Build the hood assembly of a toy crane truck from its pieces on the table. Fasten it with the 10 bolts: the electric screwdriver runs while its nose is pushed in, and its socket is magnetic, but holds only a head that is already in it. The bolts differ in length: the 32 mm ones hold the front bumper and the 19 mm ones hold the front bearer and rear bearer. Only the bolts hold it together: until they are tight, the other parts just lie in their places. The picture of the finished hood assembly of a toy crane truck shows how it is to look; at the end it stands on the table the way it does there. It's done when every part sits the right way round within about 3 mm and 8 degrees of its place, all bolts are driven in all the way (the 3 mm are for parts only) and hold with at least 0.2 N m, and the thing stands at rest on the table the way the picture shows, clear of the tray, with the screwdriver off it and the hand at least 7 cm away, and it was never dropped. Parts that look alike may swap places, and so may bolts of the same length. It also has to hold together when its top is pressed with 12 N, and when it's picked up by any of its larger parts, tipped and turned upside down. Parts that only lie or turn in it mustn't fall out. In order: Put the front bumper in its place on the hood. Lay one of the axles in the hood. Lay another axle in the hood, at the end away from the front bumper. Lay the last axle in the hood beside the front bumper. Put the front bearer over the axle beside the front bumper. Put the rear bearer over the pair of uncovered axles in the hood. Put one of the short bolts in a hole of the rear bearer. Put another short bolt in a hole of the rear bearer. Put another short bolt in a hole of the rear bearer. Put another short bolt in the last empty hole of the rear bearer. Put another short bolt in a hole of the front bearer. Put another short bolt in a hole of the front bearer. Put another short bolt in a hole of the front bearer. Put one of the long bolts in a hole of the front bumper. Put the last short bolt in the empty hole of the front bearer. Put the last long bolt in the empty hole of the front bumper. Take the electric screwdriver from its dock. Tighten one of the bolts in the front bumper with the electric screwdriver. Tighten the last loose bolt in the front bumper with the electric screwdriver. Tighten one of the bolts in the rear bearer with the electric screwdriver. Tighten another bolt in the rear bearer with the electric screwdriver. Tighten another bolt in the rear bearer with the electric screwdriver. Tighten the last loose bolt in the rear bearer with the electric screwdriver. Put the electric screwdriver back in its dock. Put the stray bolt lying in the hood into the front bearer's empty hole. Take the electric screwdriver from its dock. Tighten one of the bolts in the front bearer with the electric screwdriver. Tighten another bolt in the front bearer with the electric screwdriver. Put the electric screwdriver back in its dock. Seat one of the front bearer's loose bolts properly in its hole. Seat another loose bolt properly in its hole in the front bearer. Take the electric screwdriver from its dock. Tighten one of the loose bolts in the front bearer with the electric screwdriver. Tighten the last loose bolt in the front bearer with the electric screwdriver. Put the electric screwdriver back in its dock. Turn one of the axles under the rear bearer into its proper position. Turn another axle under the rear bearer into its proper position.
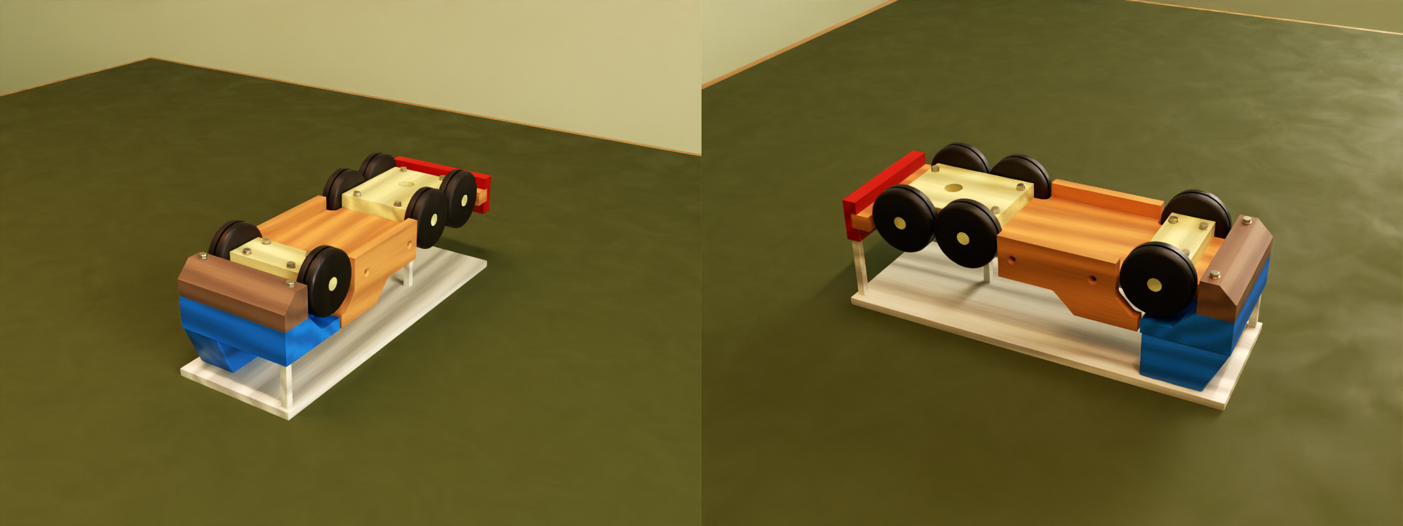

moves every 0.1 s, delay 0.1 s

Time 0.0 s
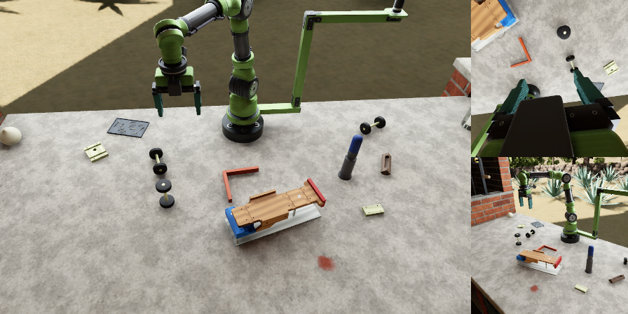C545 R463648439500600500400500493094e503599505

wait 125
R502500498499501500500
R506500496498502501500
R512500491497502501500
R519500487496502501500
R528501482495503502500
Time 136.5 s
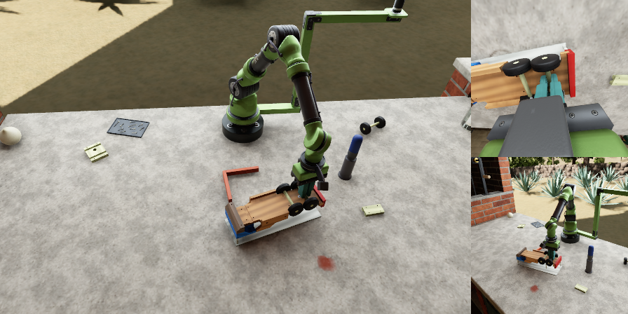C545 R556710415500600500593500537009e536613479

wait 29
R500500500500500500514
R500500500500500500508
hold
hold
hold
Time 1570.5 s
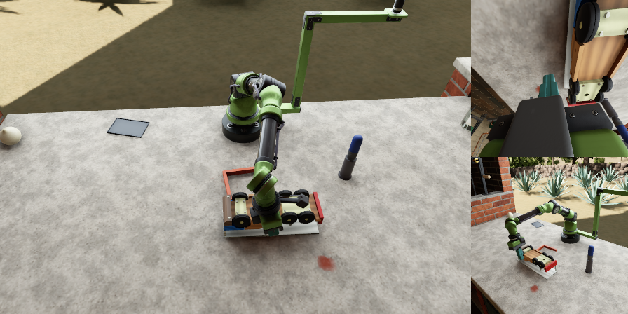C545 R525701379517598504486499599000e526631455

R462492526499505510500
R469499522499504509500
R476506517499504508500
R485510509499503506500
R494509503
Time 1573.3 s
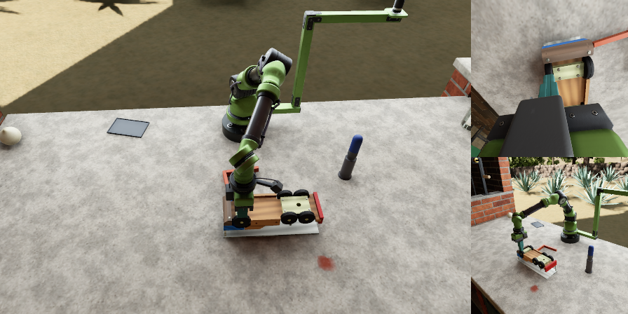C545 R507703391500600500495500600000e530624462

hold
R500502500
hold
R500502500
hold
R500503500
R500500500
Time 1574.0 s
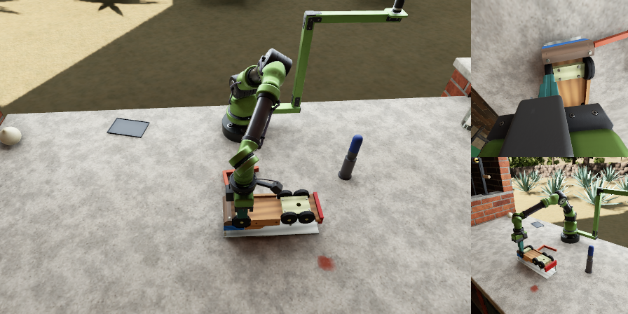C545 R507704391500600500495500600000e530624462

hold
hold
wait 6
R499501500
R498501500
R497501500
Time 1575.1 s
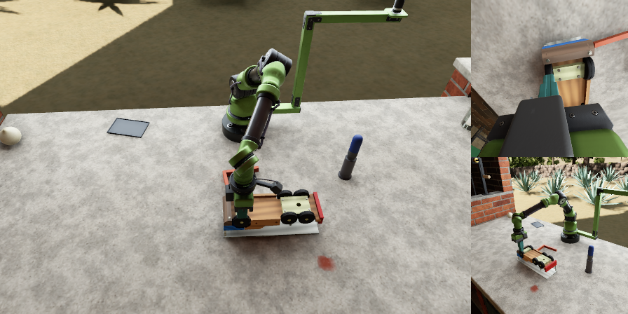C545 R507704391500600500494500600000e530624462

hold
hold
hold
hold
hold
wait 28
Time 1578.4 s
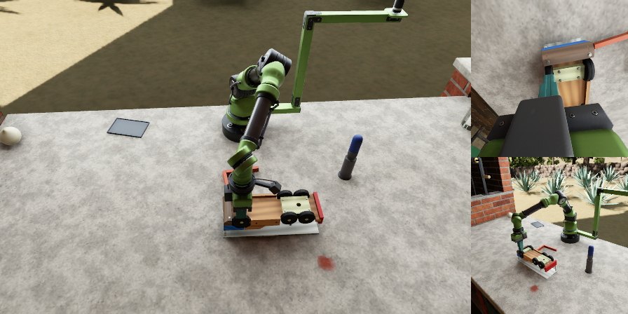C545 R506704391500600500495500600000e529624462

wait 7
R500500500
R500496500
R500491502
R499487507
R498488517500500500540
R497491529500500500540
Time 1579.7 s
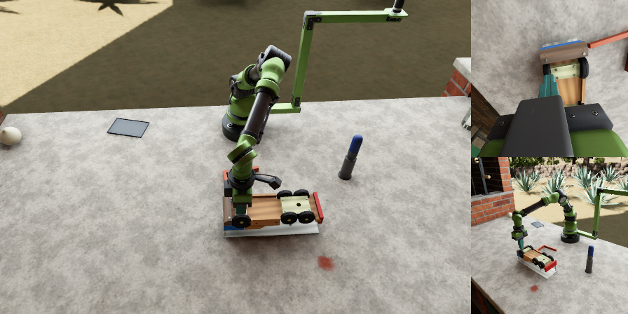C545 R506700393500600500494500600000e529622464

R497494540500500500540
R496497547500500500540
R496500550501500500534
R496502551
R496504552
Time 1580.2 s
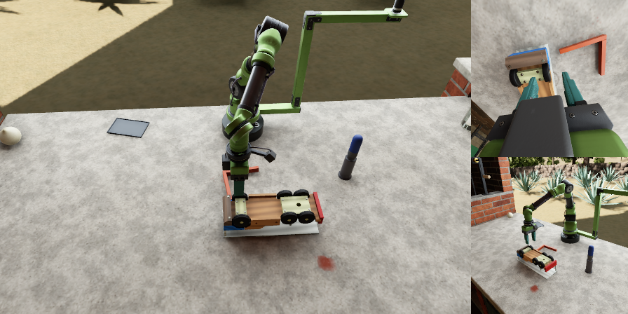C545 R504698416500600500495500600056e528609481

R497507552
R497510550
R496513548
R497516542
R498518531
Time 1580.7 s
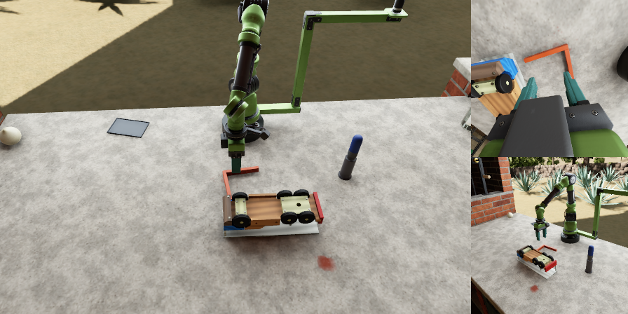C545 R502703443500600500494500600056e516600502

R499518520
R499514511
R499509505
hold
R500501500
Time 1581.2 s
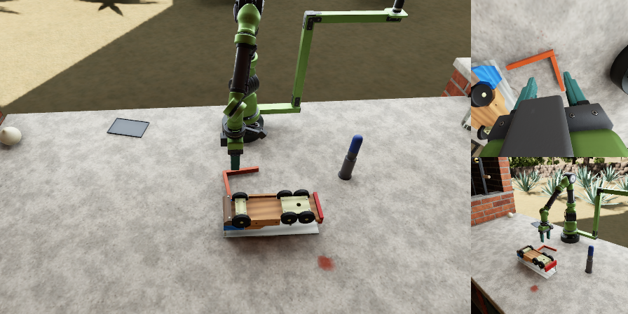C545 R502710451500600501495499600056e513599505

hold
R500500500
hold
hold
hold
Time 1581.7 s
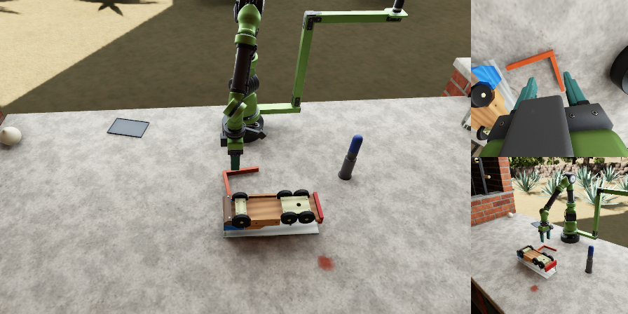C545 R502710451500600501495499600056e513599505

hold
hold
hold
hold
hold
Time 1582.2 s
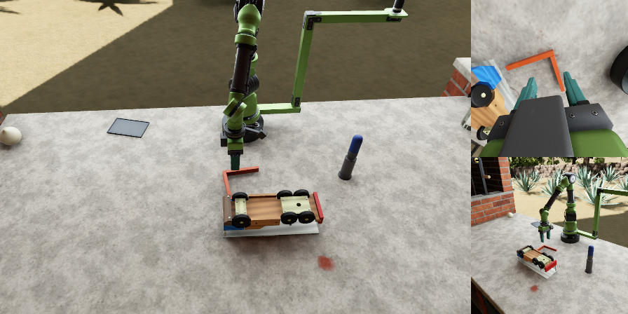C545 R502710451500600501495499600056e513599505

done
